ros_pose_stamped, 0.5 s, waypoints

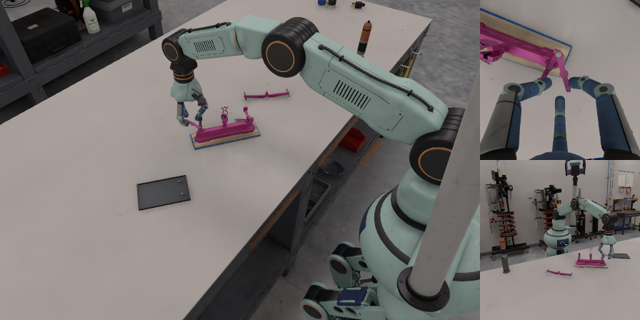R 665 35 86, 0 0 -100, 71 70 0, 31, tips 0 -24 146, 21 12 147, -20 12 146. Base. Camera -14 649 836, 42 -54 -73, -79 -61 -1
pose: {position: {x: 0.6646, y: 0.0354, z: 0.0864}, orientation: {x: -0.385, y: -0.923, z: -0.001, w: 0.001}}
gripper: {position: 0.0314}
thumb: {thumb_x: 0.0000, thumb_y: -0.0235, thumb_z: 0.1464}
index: {index_x: 0.0207, index_y: 0.0119, index_z: 0.1466}
middle: {middle_x: -0.0204, middle_y: 0.0118, middle_z: 0.1464}
base: {forward: 0.0000, left: 0.0000, turn_left: 0.000}

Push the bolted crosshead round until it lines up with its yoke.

pose: {position: {x: 0.6648, y: 0.0343, z: 0.0865}, orientation: {x: -0.384, y: -0.923, z: 0.000, w: 0.001}}
gripper: {position: 0.0275}
thumb: {thumb_x: 0.0000, thumb_y: -0.0236, thumb_z: 0.1464}
index: {index_x: 0.0152, index_y: 0.0081, index_z: 0.1446}
middle: {middle_x: -0.0211, middle_y: 0.0123, middle_z: 0.1463}
